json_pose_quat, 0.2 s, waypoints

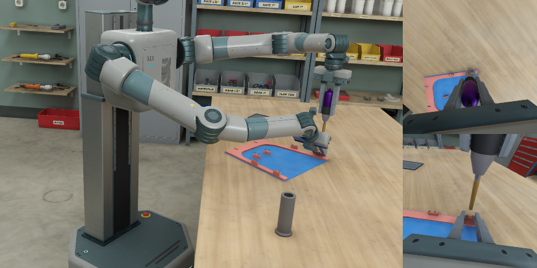R 710 301 27, 5 79 -61, 100 -6 0, 28. L 709 311 190, 0 1 -100, 100 -6 0, 34. Base. Camera 1167 -1331 632, -50 80 -33, 84 54 6
{"right": {"position": [0.710, 0.301, 0.027], "rotation": [0.301, -0.653, -0.616, -0.321], "gripper": 0.028}, "left": {"position": [0.709, 0.311, 0.190], "rotation": [0.004, -0.729, -0.684, -0.005], "gripper": 0.034}, "base": [0.000, 0.000, 0.000]}

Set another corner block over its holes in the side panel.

{"right": {"position": [0.710, 0.300, 0.025], "rotation": [0.300, -0.654, -0.617, -0.320], "gripper": 0.000}, "left": {"position": [0.709, 0.311, 0.188], "gripper": 0.000}}
